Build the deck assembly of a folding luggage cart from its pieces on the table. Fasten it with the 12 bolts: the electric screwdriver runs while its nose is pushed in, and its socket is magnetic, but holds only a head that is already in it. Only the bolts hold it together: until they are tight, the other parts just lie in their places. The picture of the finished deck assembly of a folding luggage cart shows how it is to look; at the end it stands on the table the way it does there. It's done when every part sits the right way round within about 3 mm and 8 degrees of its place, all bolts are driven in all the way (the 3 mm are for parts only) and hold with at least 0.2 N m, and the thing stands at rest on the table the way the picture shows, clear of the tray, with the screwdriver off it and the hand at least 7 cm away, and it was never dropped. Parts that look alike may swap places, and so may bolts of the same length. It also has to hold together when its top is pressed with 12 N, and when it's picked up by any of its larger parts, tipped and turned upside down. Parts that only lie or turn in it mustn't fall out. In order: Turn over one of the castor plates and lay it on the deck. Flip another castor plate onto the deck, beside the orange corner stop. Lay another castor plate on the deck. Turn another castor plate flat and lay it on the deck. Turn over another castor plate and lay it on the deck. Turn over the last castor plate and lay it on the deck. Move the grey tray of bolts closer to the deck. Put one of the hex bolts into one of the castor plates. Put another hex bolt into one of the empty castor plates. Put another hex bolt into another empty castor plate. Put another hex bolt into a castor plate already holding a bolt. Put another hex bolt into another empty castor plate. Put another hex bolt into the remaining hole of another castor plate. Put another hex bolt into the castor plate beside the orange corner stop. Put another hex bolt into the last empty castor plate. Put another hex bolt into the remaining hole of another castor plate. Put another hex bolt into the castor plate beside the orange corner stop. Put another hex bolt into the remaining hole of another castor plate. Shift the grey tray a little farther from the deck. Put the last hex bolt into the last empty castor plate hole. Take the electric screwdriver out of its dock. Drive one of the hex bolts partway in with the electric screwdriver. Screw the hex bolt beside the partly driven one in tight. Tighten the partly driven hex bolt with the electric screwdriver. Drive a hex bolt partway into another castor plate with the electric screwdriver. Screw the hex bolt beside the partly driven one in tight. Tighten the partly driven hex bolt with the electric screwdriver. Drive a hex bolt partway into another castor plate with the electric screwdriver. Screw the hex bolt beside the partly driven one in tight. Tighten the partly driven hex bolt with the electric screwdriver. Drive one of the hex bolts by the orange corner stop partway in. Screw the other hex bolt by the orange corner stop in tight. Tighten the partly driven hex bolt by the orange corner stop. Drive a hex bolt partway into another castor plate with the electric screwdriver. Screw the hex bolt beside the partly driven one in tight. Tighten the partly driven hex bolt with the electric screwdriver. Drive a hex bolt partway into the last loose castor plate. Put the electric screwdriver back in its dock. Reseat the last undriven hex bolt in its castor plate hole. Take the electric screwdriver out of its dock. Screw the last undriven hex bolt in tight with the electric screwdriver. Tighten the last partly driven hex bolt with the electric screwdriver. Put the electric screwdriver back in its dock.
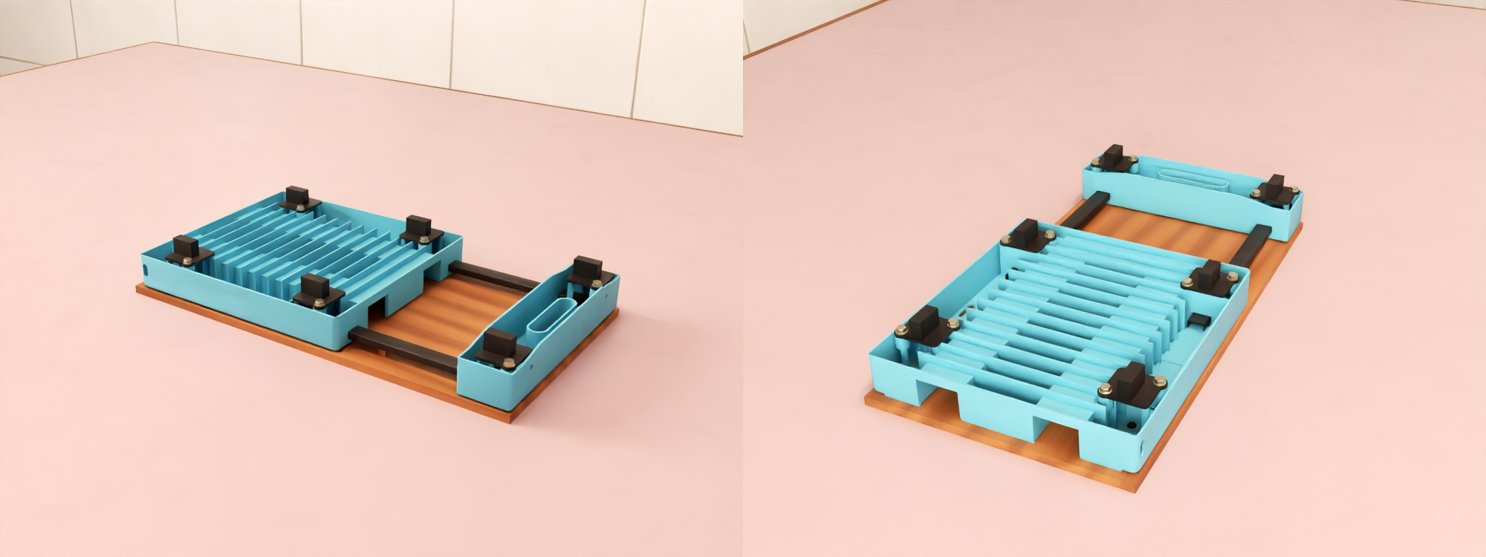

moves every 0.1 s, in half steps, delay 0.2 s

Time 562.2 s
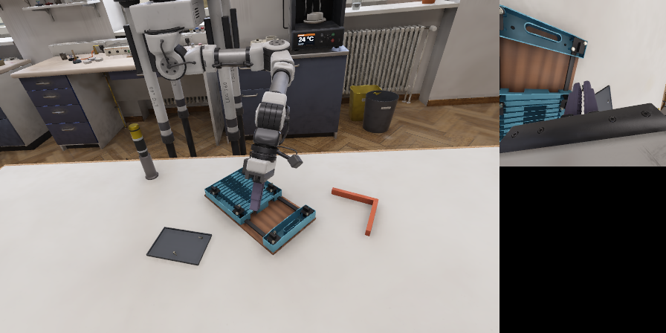C536 R497621372475588459485455412006e518557485

R583508528529446527500
R583510528531446526500
R582512527531448526500
R572512523529454522500
R559512520523462516500
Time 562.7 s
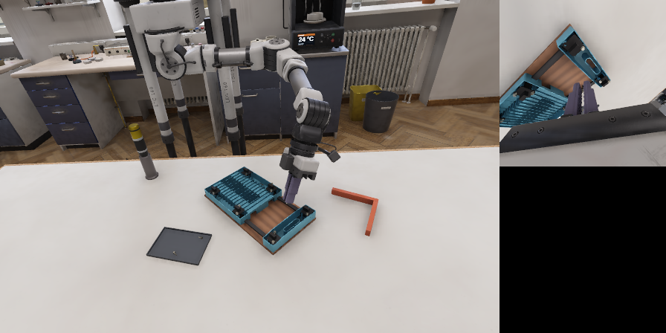C536 R519624379469590470539483410006e518556484

R542508515517474511500
R528506510510484506500
R512504505504492501500
hold
hold
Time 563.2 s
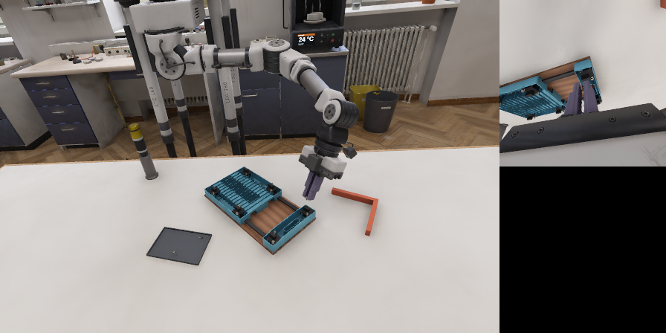C536 R529626383467591475559500419006e517556481

hold
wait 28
R502504501
R503512503
R503524503
R502532501
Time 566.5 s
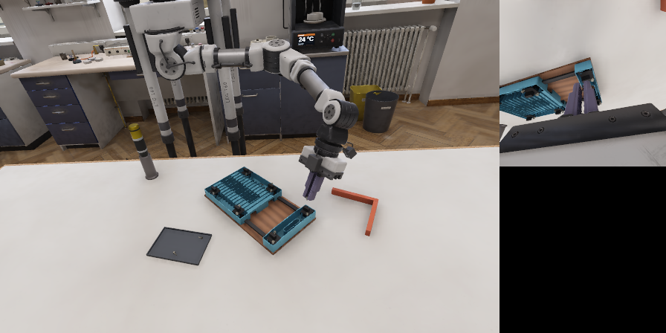C536 R529627383467591475559499419006e517557481

R502528501
R500518500
R500510500
R500508500
hold
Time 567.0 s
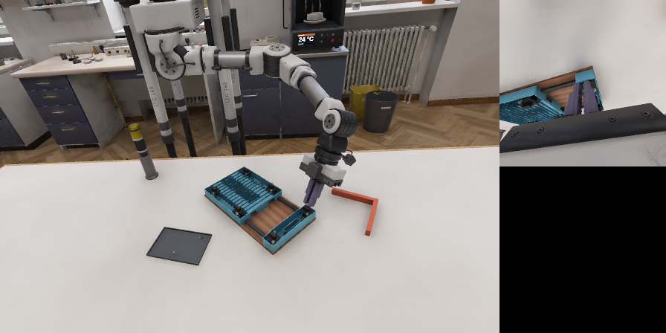C536 R530633383467591475559499419006e517560480

R498504499
hold
hold
hold
hold
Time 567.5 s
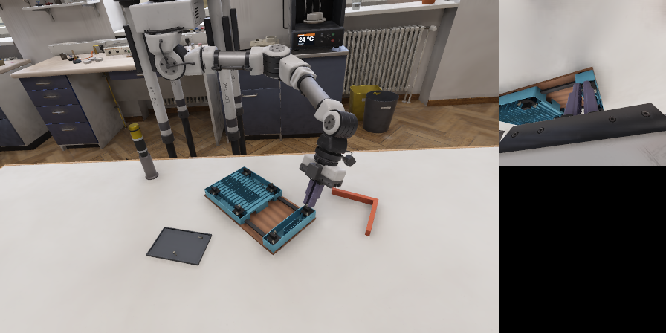C536 R530633383467591475559499419006e517560480

hold
hold
hold
hold
hold
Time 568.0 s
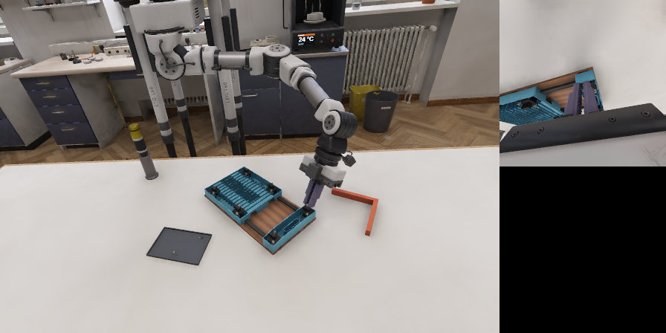C536 R530633383467591475559499419006e517560480

R500504500
hold
R498504499
R497504497
hold
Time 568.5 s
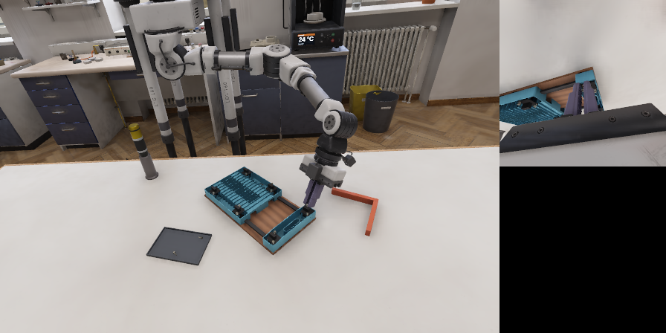C536 R530633383467591475559499419006e517560480

R496502499
hold
R498500499
hold
hold
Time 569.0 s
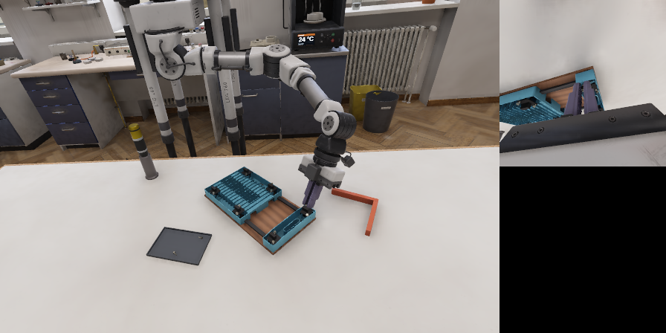C536 R529633383467591475559499419006e517560480

hold
hold
hold
hold
hold
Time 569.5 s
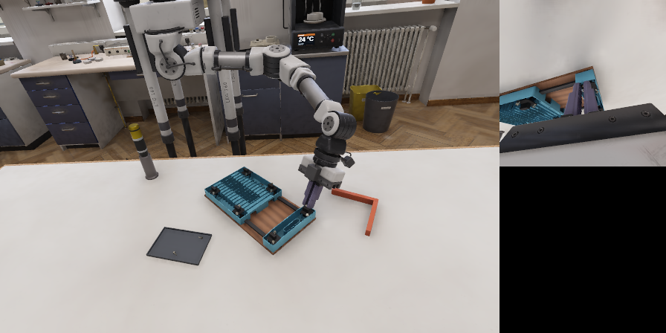C536 R529633383467591475559499419006e517560480

hold
hold
hold
R502502501
hold
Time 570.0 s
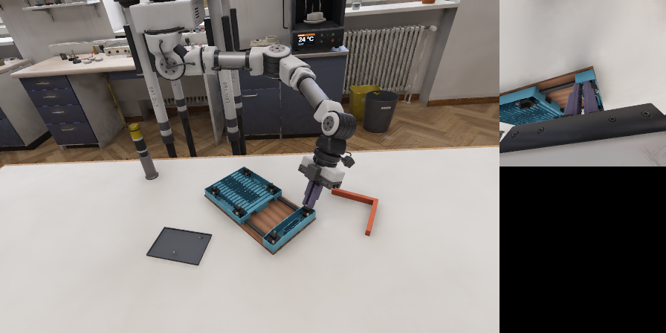C536 R529633383467591475559499419006e517560480

R504500501502500501515
R503500500502500501504
hold
hold
hold
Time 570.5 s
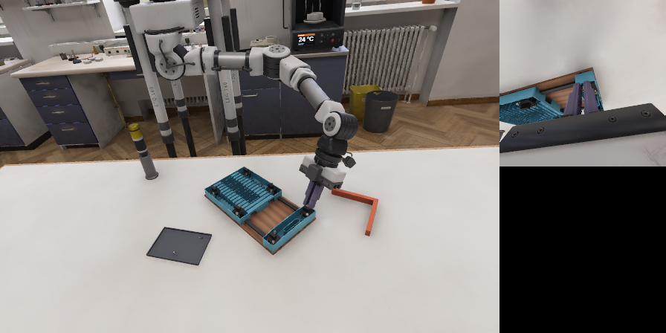C536 R529634383466591476559500419007e517560480

hold
hold
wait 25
R500494500
R500484500
R494474498498500499500
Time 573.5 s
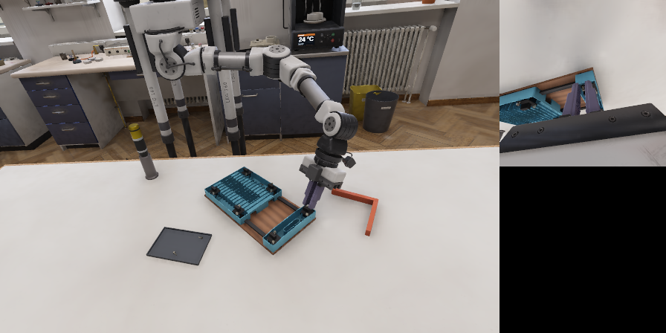C536 R530633383466591476559500419010e517560480

R478464495497502497500
R456464490492510488500
R436472486485522472500
R422484484480528462500
R415492481479532459500
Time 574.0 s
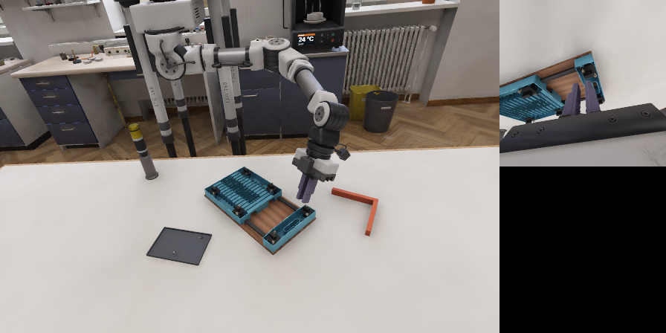C536 R521626381474592472552489415010e518553484

R415498481482532459500e496458499
R413500479485530459500
R412500481486530457500
R413500482489530457500e490460455
R413504482491530458500
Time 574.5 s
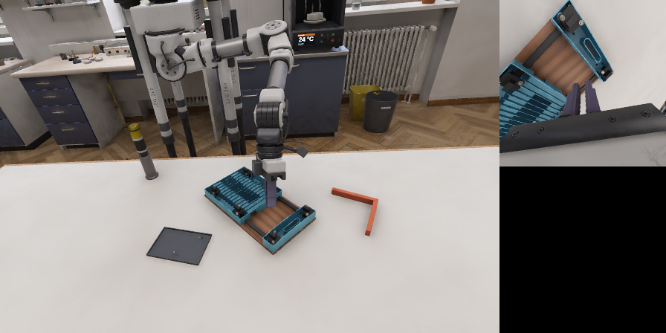C536 R498625376501592461517462409010e516540482

R413506482492528457500
R412508481495526456500
R413508479495526456500
R412510481498526456500e463502391
R410510482499524455500
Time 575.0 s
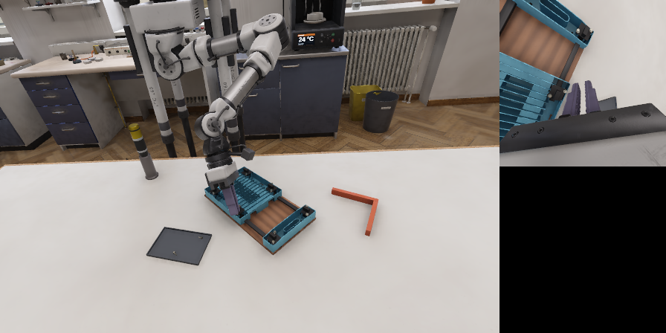C536 R475626371525584452477457413010e512537463

R409510481500524453500
R409514481502522454500e419510372
R409514481504520454500
R409514481504520454500
R413514482505518457500
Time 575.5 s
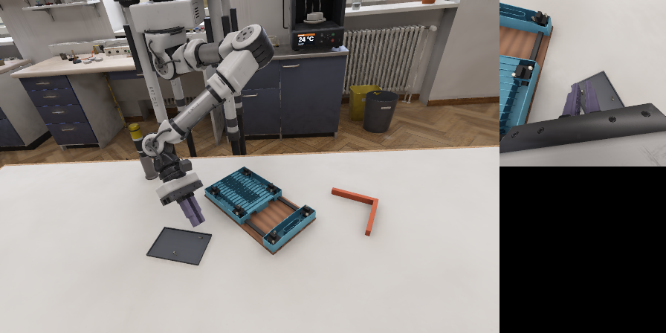C536 R451630366546570445444475421010e493540430

R425516484506514461500
R441512487507510470500
R458510491504506480500
R477506496502502488500e461506478
hold
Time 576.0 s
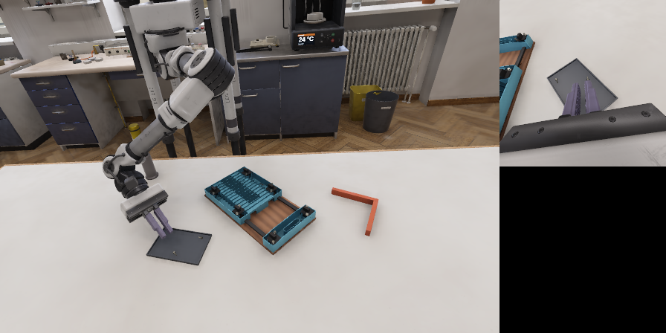C536 R433633363559556442431498428010e470546411

hold
hold
hold
hold
hold
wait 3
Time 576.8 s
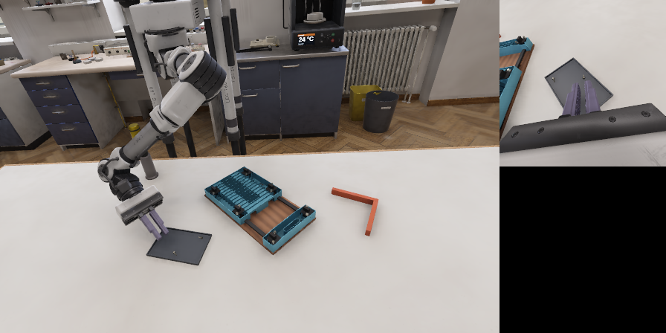C536 R432633363560555442430500428010e468546410

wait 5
R501500498
R505502494
R510504488
R518508481500498500500
R525510474500496500500
R527514471500496500500
R525518474499496502500
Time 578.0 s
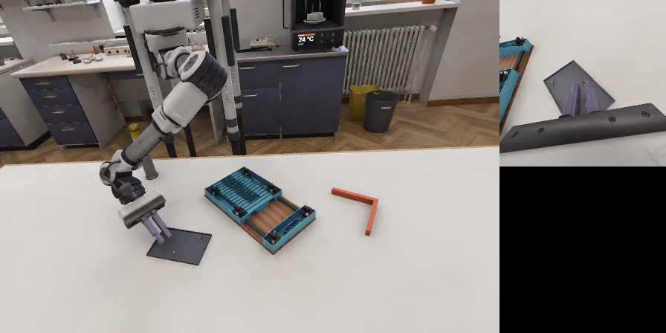C536 R436635359561555443432500427010e469547410

R517520483
R509518492500498500500
R503514500
R500508500
R500504500
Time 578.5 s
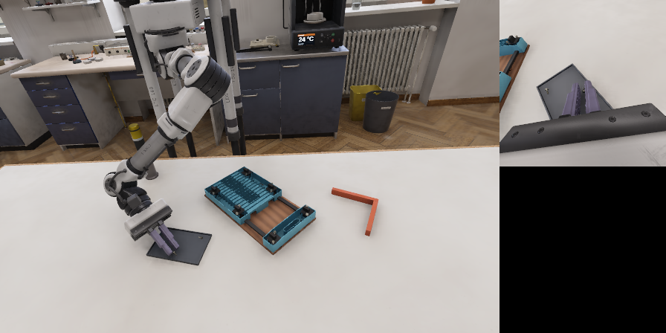C536 R440639355562555444433499425010e469550410

hold
R500502500
R498502499500500500490
hold
hold
hold
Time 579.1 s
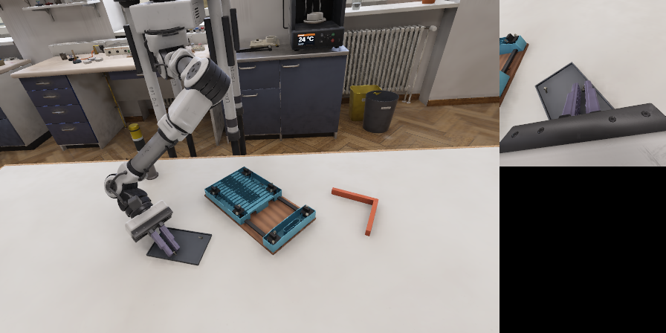C536 R439640355562555444433499425010e469551410

hold
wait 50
R500498500
R500490500
R500478500
R502464501
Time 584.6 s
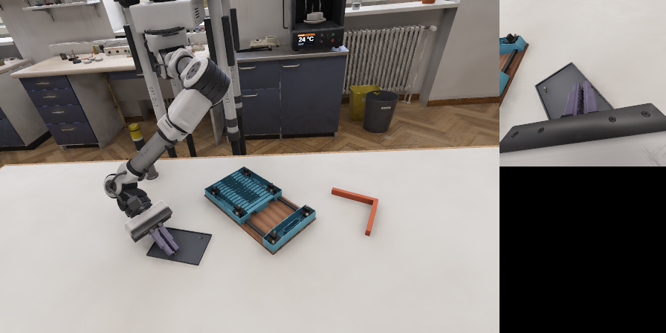C536 R439639355562555444433499425006e469550410

R502452501
R501440498
R500446500
R500462500e504468508
R500480500
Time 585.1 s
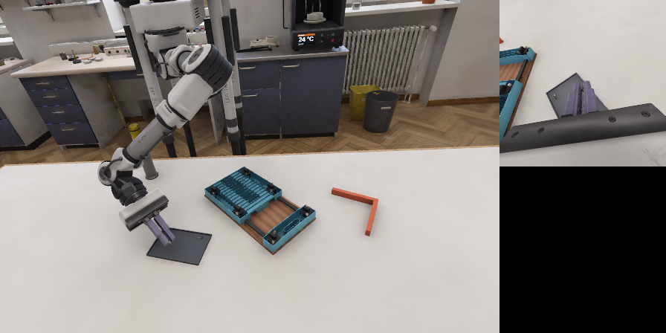C536 R439627355562555444433499425006e472542413

R500492500
hold
hold
hold
hold
hold
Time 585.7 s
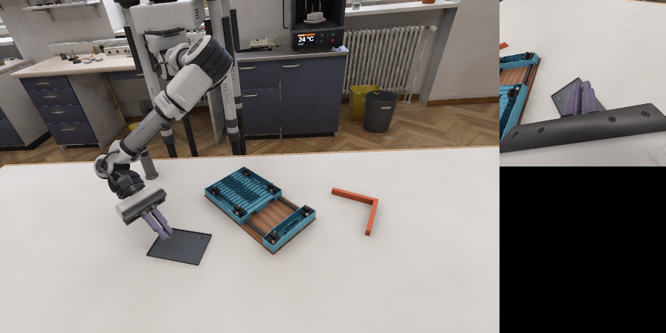C536 R440624355562555444433499425006e472539413

hold
B498502500
B492509500
B484518500
B476527500
B472532500
B471533500
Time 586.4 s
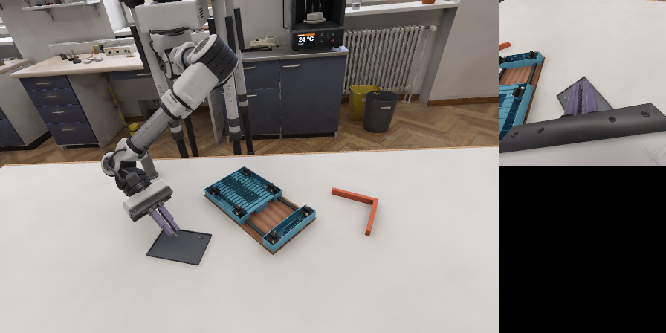C536 R446624360562555444434500425006e479539419

B474529500
B480522500
R498500499 B489512500
hold
hold
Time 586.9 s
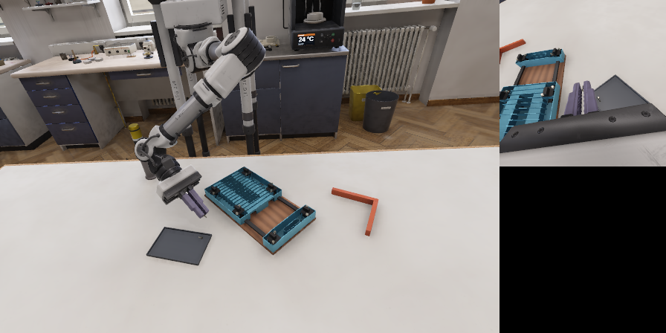C536 R461624372562555444433499425006e493539430

hold
hold
hold
hold
hold
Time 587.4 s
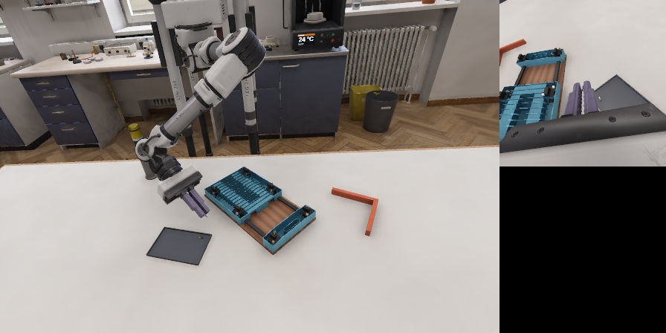C536 R460624371562555444433499425006e493539430

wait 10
R500498500
R502488504
R505478512499498504500
R513476532496490520500
R520476548494480539500
R527482562492472553500
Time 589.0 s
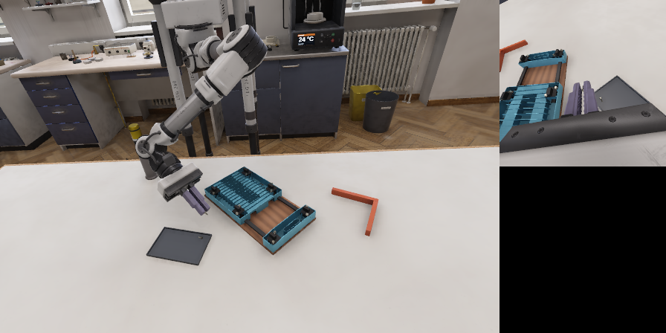C536 R461621373561556445434497425006e497536433

R529488568492466559500
R531496573496460561500
R532500577498458561500e590522607
R534504578501456558500
R535506579503454555500
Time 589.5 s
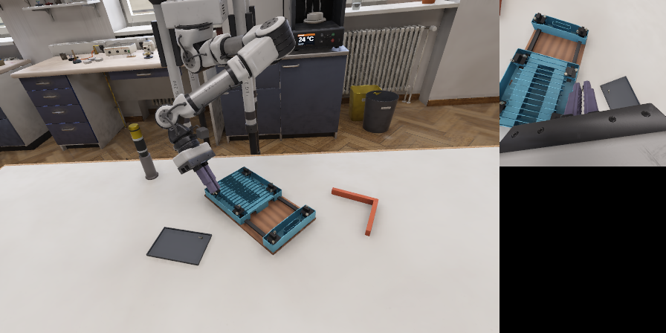C536 R468618391542580456469467411006e522539457

R536510582508452553500
R534510584510450553500
R534512584513448550500
R536514582518448547500
R532516577519452542500
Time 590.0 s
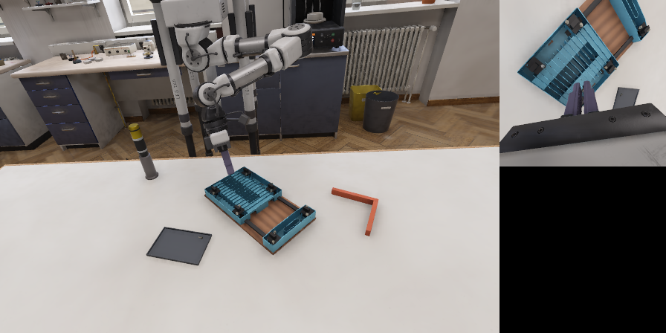C536 R477619412513595473527470408006e537550491

R529516568519458534500
R520512551515470523500
R513508532511482515500
R507506516506490508500
hold
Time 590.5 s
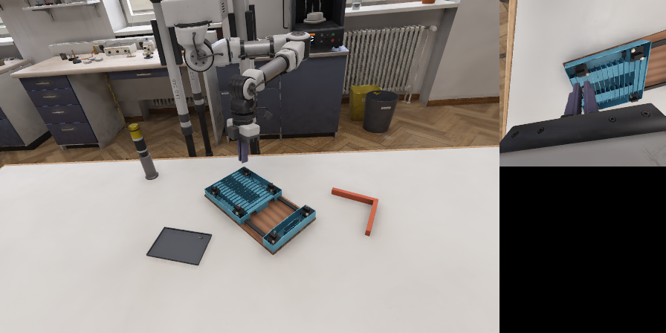C536 R485623429489599488564497423006e538557514

hold
hold
hold
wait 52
R502504501
R505508504
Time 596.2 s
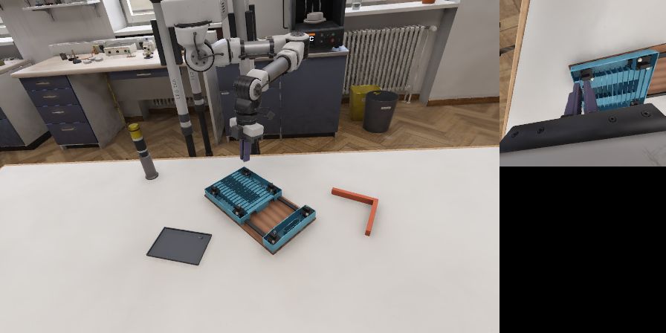C536 R485623431488599489566500425006e538557515

R509518508
R514528509
R512532507
R505532504
R500522503
